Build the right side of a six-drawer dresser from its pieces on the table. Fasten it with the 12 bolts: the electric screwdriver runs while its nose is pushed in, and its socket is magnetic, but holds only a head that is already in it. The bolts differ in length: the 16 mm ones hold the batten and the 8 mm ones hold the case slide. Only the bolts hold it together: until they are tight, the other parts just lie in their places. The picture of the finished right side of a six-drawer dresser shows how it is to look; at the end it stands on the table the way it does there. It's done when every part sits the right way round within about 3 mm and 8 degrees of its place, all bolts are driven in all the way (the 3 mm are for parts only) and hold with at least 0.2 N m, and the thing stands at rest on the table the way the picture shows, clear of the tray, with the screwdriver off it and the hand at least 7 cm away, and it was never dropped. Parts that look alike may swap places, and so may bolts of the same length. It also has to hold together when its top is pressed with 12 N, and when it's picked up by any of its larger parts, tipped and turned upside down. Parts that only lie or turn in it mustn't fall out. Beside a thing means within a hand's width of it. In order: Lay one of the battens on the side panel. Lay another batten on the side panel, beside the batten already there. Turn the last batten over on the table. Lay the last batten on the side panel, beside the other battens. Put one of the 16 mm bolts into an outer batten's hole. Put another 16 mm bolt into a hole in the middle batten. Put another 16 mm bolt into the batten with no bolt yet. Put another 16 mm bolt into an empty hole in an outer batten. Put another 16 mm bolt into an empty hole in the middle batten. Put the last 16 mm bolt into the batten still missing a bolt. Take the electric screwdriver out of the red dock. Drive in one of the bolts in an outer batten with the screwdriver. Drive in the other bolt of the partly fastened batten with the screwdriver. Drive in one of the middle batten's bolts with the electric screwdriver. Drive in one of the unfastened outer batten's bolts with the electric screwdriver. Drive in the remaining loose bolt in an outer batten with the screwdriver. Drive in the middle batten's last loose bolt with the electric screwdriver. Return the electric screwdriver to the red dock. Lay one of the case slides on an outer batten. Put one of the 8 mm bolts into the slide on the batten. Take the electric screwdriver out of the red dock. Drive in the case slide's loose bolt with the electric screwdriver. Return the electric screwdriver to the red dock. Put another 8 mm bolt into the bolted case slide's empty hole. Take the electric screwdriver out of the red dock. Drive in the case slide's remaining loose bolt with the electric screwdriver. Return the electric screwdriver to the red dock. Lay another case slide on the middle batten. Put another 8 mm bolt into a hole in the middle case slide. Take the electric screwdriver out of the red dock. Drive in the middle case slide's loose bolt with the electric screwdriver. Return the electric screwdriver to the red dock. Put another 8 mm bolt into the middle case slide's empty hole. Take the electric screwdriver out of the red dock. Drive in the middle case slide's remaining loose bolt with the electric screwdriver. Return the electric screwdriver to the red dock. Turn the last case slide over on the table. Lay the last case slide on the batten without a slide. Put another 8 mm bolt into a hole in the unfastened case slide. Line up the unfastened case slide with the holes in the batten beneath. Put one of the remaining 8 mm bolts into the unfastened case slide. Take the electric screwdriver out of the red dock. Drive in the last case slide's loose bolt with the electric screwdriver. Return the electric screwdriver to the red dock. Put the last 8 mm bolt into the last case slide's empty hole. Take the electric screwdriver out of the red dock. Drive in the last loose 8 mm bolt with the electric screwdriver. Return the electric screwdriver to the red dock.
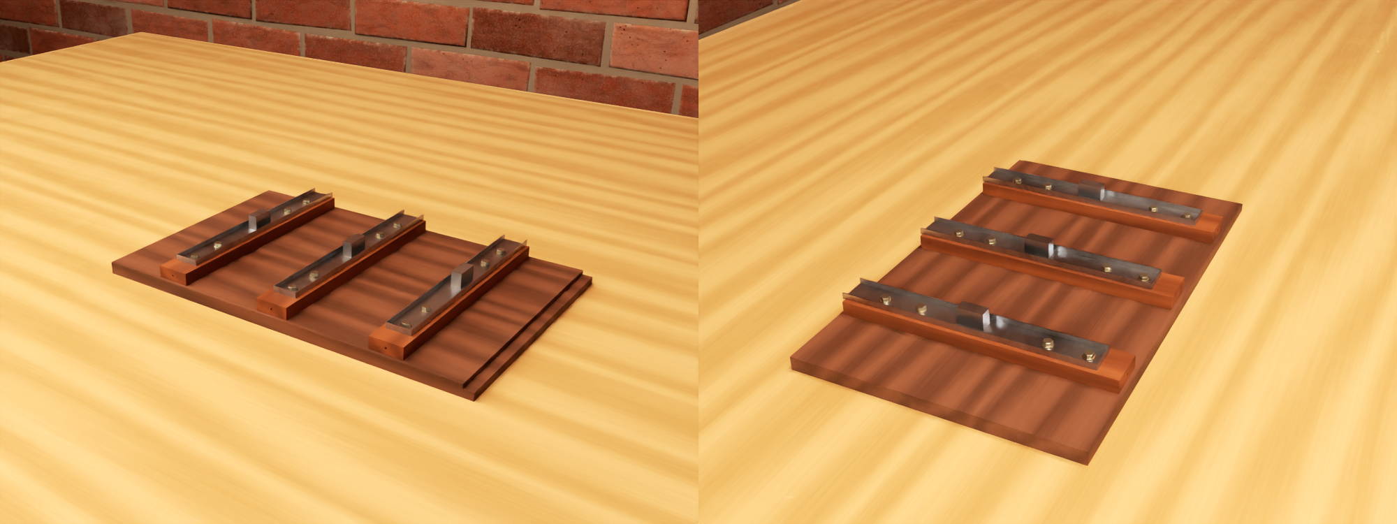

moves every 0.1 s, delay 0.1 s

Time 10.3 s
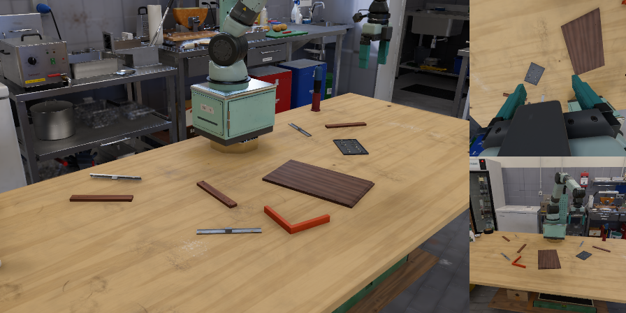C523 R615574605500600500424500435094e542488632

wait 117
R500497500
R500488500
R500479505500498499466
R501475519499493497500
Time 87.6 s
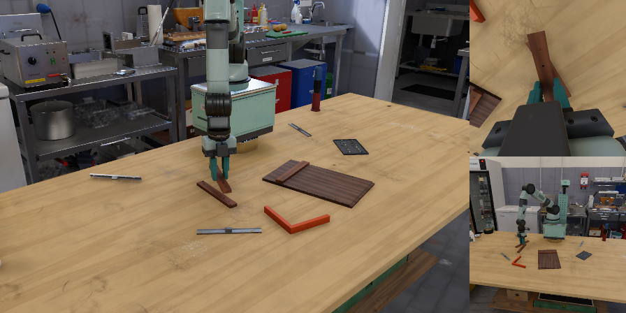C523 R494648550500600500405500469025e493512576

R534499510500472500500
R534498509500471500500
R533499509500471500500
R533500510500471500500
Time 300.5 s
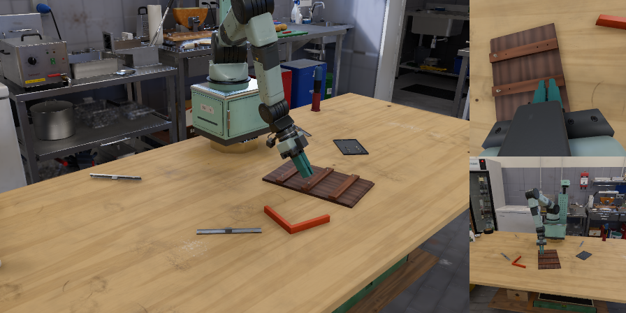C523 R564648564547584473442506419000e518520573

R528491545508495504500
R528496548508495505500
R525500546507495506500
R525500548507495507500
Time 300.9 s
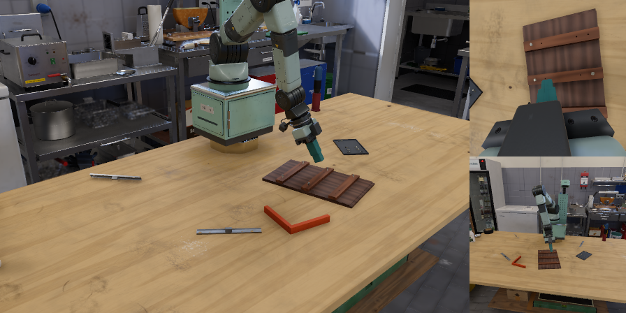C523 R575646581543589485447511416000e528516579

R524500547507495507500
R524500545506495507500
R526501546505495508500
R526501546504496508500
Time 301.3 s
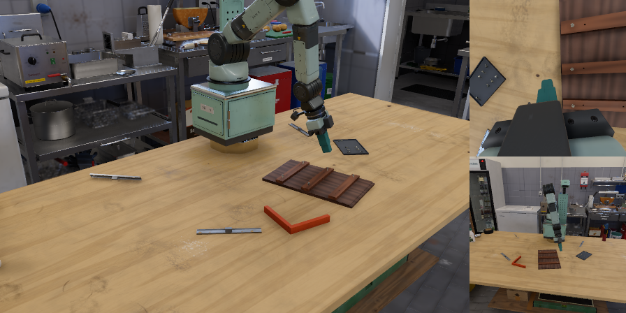C523 R587646604532595497452513413000e550512597

R524501546504496508500
R522500547503496508500
R520500551502495509500
R518501551501496509500
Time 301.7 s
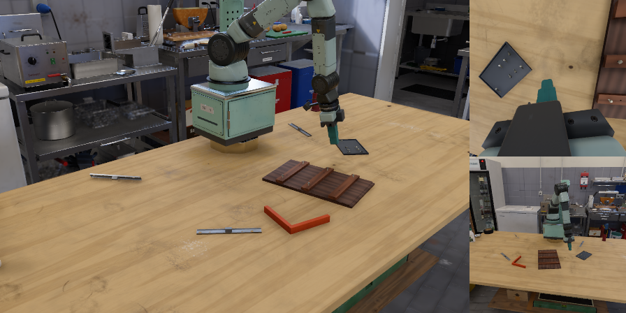C523 R596647625519598503456511411000e564510620

R517502551500496508500
R515504552499496508500
R513506551498496508500
R513509547498496507500
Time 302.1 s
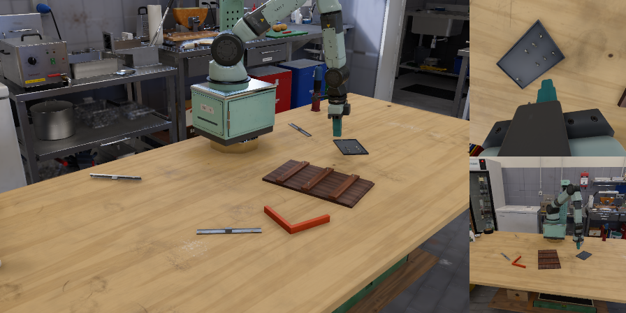C523 R603648647507600502460505408000e572513650

R513512541498497505500
R509514530498498504500
R504516521
R502514511500499501500
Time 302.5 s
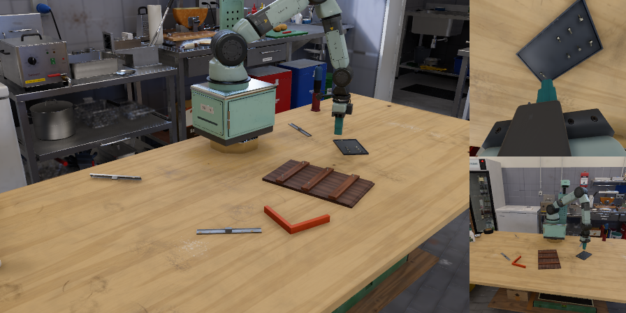C523 R607654661501600500463500407000e575520667

R501511504
R501506500
R500503499
hold
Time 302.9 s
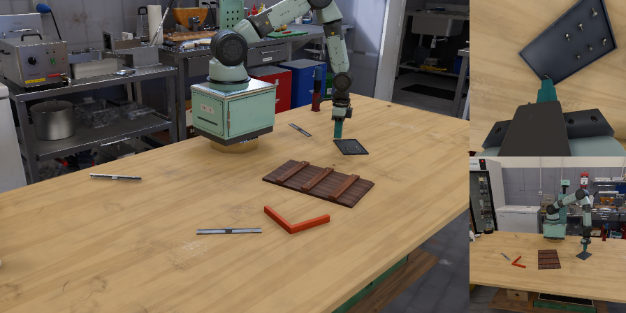C523 R607658662500600500464500407000e577523668

hold
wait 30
R500501501
R500504501
R500505501
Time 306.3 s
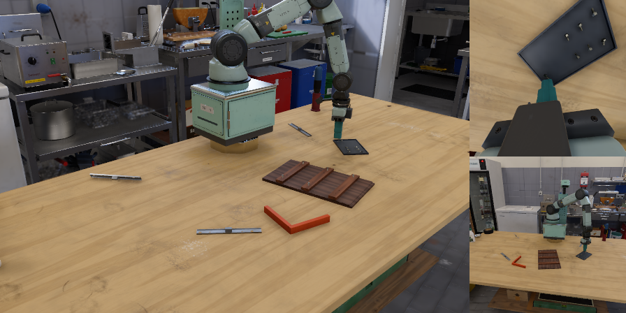C523 R607658662500600500464500407000e577524668

R500505501
R500504501
hold
R501500500
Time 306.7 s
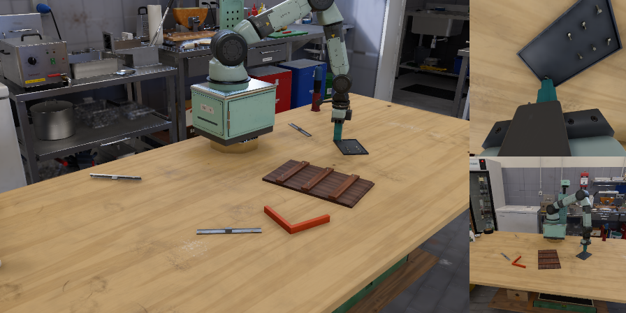C523 R607660662500600500464500407000e578525668

R502499499
R503499498
R504500498
R504500498
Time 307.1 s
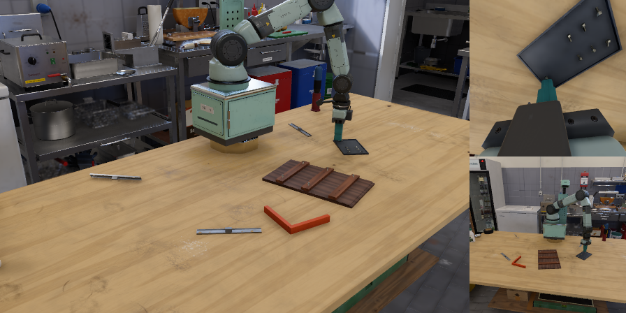C523 R608660662500600500464500407000e578525667

R504500498
R504499498
R504499499
R504500499
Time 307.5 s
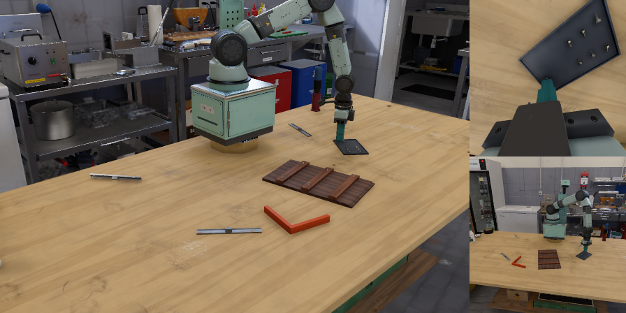C523 R610660661500600500464500407000e578526667

hold
hold
hold
hold
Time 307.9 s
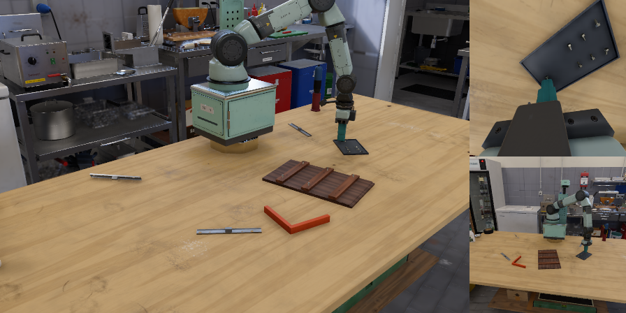C523 R611660661500600500464500407000e578526667

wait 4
R500500501
R499498501
R499495499500501500540
R500491498500501500540
R500487499500500501540
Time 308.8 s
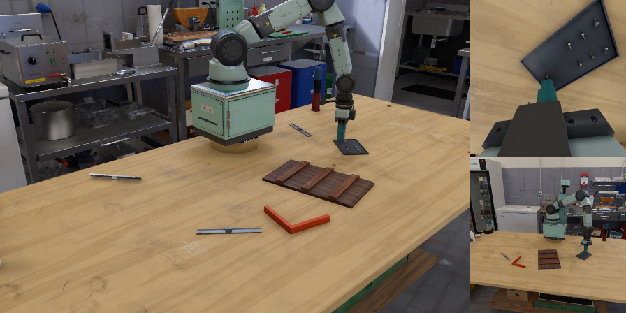C523 R610658661501600500463500407000e577524667

R500489500500499501540
R500495500500500500540
R500499500500500500540
R500500500500500500540
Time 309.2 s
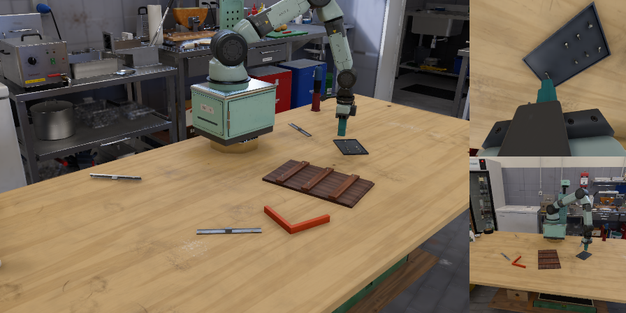C523 R610655661500600500463500407005e576522668

R500501500500500500540
R500501500500500500530
R500500500
hold
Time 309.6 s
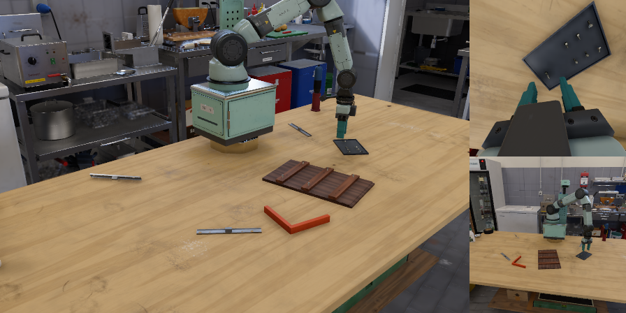C523 R610655661500600500463500407056e576522668

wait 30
R500500500500500500470
R500497500501499503500
R500492499501498508500
R501492499502496516500e505512507
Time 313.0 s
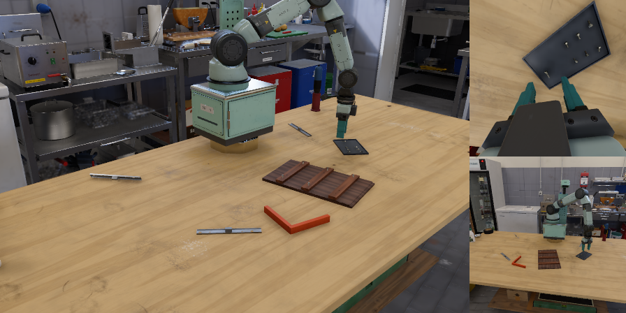C523 R610653660494600501465499406039e576522668

R501496500504493523500
R501498499506492527500
R501498498507492529500
R502498498507492528500
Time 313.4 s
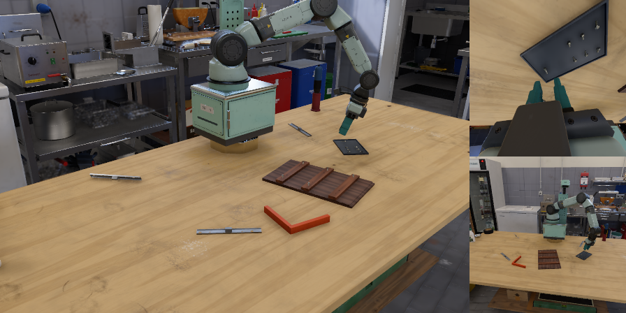C523 R611651660458590505477495403026e583537666

R503499498508493527500
R502503498508495523500
R502507498506497517500
R501510499504498510500
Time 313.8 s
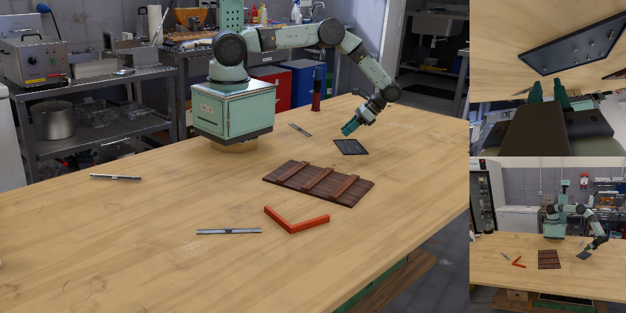C523 R612652659429570509486498401026e589561659

R500511499502499504500
R500508500
hold
hold
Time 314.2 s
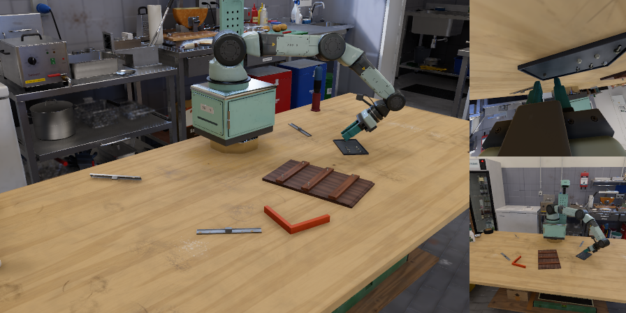C523 R612655659427567509487499401026e590567657

hold
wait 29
R500500500500500501486
hold
hold
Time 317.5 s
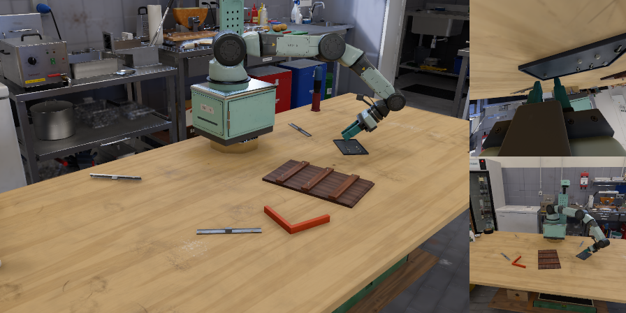C523 R612655659426567509487499401025e590568657

hold
hold
R500503501
R500506502
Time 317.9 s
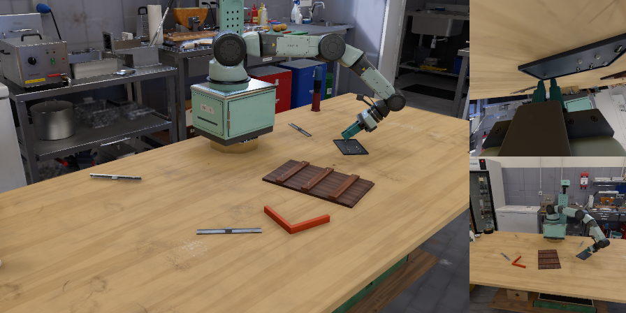C523 R612655659426567509487499401012e590568657

R500507501501500500500
R501507501
R501505500
R500502500
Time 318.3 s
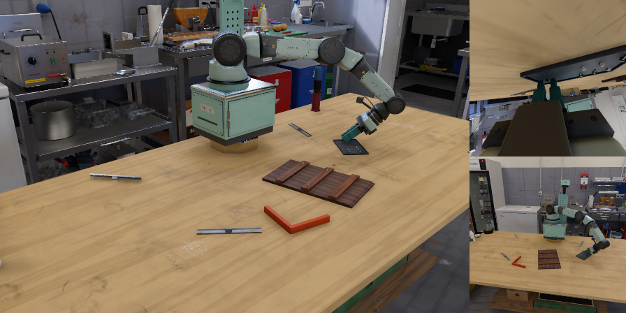C523 R612658660426567510487500401012e590571657

hold
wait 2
R500500500500500500488
hold
hold
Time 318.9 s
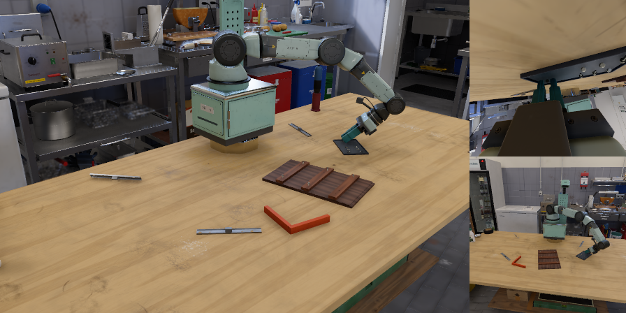C523 R612658659426567510487500401010e590571657

hold
hold
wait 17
R500497500
R499488498500500499500
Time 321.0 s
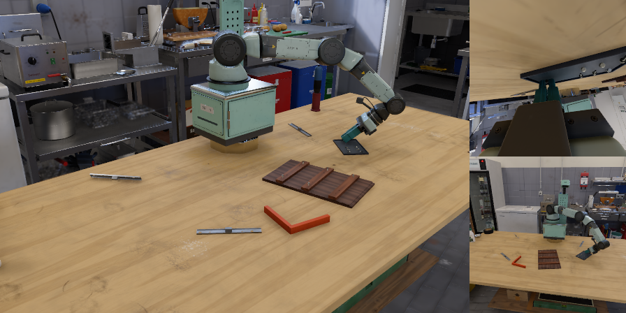C523 R612658659426567510487500401006e590571657

R498479492500501497500
R495476479502504493500
R491477466503507488500e494440483
R489484460503508485500
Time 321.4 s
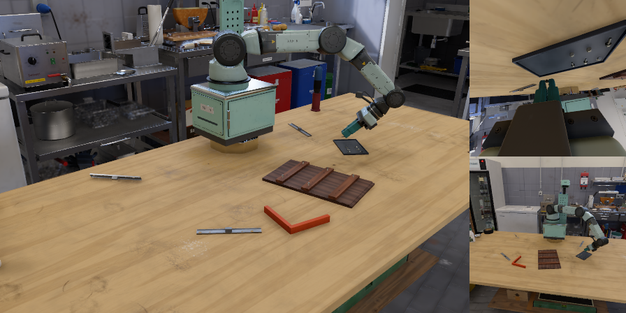C523 R611650653432572514483503402006e589551653

R488490457502508483500
R486494454501509482500
R485496454500509481500
R485499455499509481500
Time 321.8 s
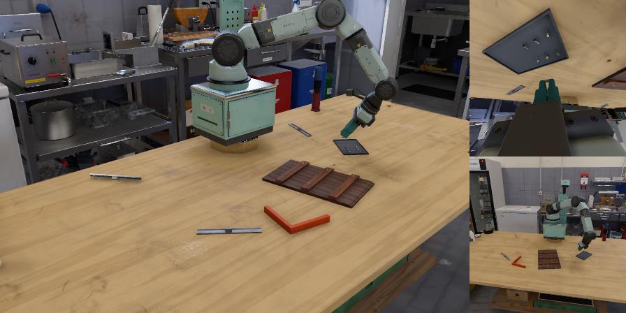C523 R605646634456586524472512405006e582531639

R487501455498508481500
R487501452496509481500
R487501453495509481500e476478465
R486500451493508482500
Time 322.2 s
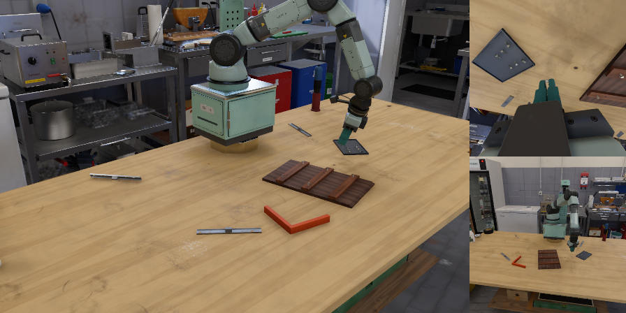C523 R599646614485596524464518408006e572519623

R486499450492508483500
R486500449491509483500
R485501449490509483500
R486500450489508484500
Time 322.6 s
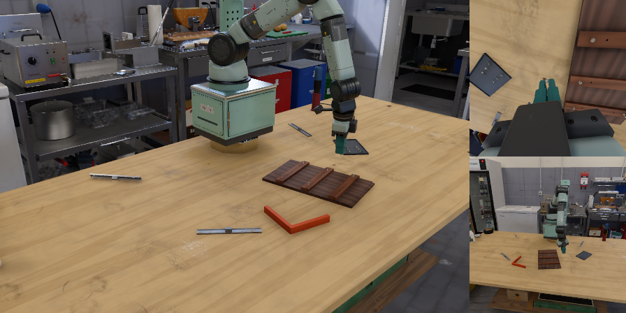C523 R593646592513598513457517411006e557514603

R486500448488508486500
R484500448488508487500
R483500450488508488500
R485500449487508488500
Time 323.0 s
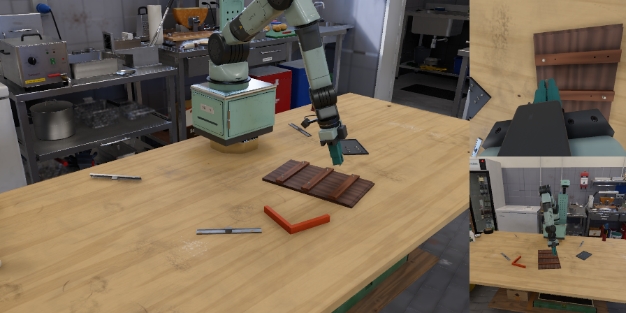C523 R586646570534594493450511414006e530518578

R485503450487507490500
R486506456488506492500
R488509464490505494500
R492512475494504496500
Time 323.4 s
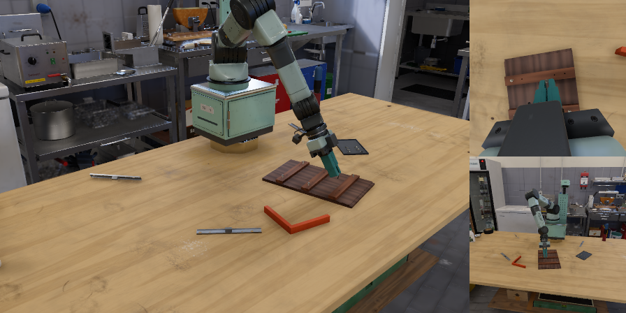C523 R580648550544585473443503418006e510530566

R495513486497502498500
R497513494498501499500
R499510499
R500505500
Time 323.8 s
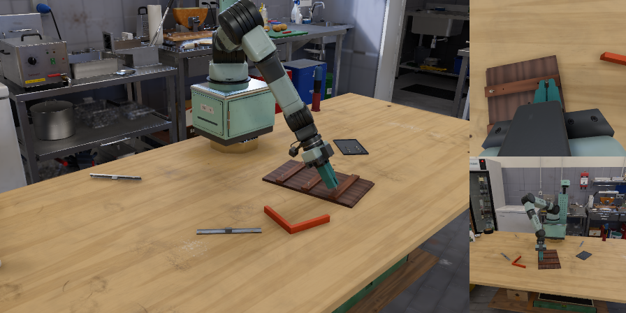C523 R578653545546583467441501420006e507536563

hold
hold
hold
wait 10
R500501499500501501500
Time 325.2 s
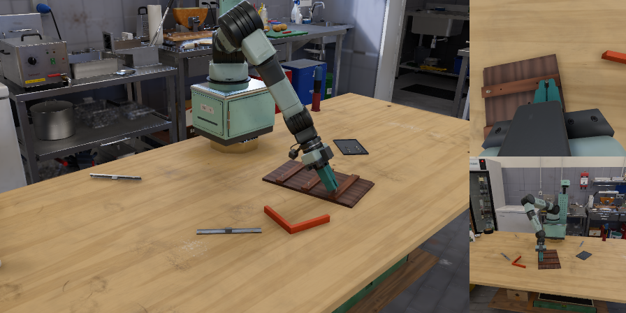C523 R578654545546583467441501420006e507537563

R500502499
hold
R499501500
hold
R500501500
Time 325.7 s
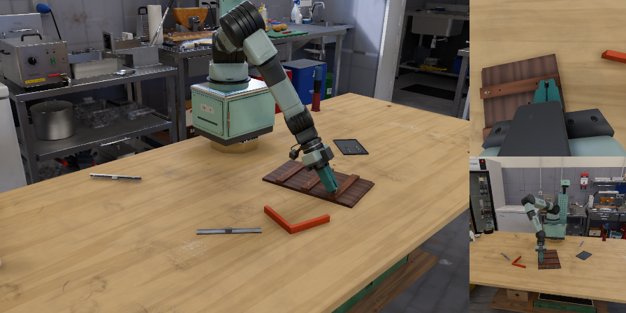C523 R578655544545583467440501420006e508537563

R500502500
hold
hold
hold
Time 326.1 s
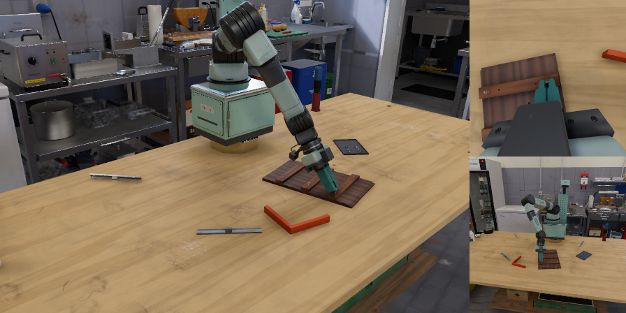C523 R578655544545583467440501420006e508537563

R500501500
hold
R500501500
R500501500
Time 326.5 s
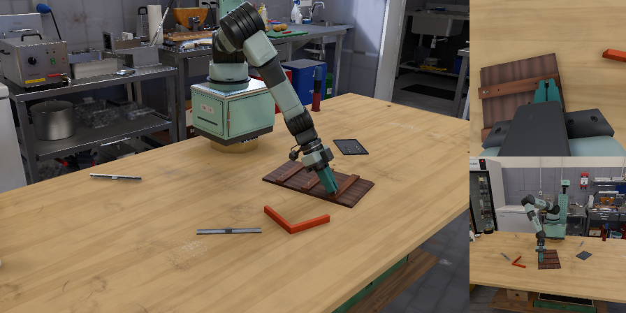C523 R578656544545583467440501420006e508538563

hold
R500501500
hold
R500501500
R500501500
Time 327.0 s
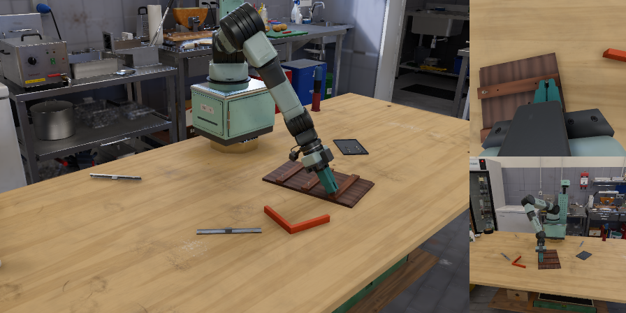C523 R578656544545583467440501420006e508538563

R500501500
R500501500
R500501500
R500501500
